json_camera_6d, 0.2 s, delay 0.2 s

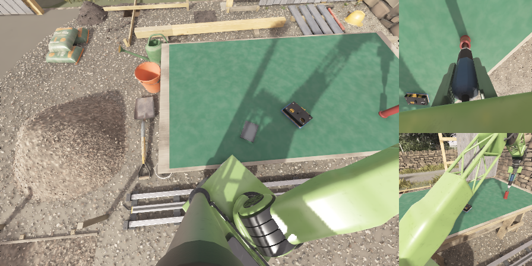R 1114 -192 598, 2 35 94, 83 52 -21, 32. Base. Camera 713, 0 -36 -93
{"arm": {"position": [1.114, -0.192, 0.598], "rotation": [0.562, -0.779, 0.278, 0.827, 0.522, -0.207], "gripper": 0.032}, "base": [0.000, 0.000, 0.000]}

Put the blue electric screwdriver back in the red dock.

{"arm": {"position": [1.115, -0.176, 0.641], "rotation": [0.562, -0.779, 0.278, 0.827, 0.522, -0.207], "gripper": 0.000}, "base": [0.000, 0.000, 0.000]}
